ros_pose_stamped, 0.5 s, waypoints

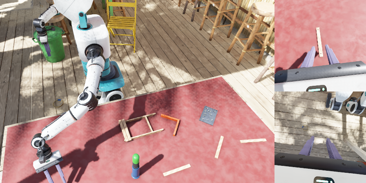R 370 -281 168, 0 0 -100, 1 100 0, 49. L 389 774 70, -13 56 -82, 97 23 0, 41. Base. Camera 151 1284 1186, -23 -66 -72, -95 32 1
right_pose: {position: {x: 0.3700, y: -0.2809, z: 0.1683}, orientation: {x: 0.003, y: 1.000, z: 0.002, w: 0.001}}
right_gripper: {position: 0.0493}
left_pose: {position: {x: 0.3892, y: 0.7744, z: 0.0704}, orientation: {x: -0.590, y: -0.749, z: -0.187, w: 0.236}}
left_gripper: {position: 0.0412}
base: {forward: 0.0000, left: 0.0000, turn_left: 0.000}

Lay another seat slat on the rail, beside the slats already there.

right_pose: {position: {x: 0.3697, y: -0.2811, z: 0.1687}, orientation: {x: 0.003, y: 1.000, z: 0.002, w: 0.001}}
left_pose: {position: {x: 0.3870, y: 0.7753, z: 0.0485}, orientation: {x: -0.590, y: -0.749, z: -0.187, w: 0.236}}
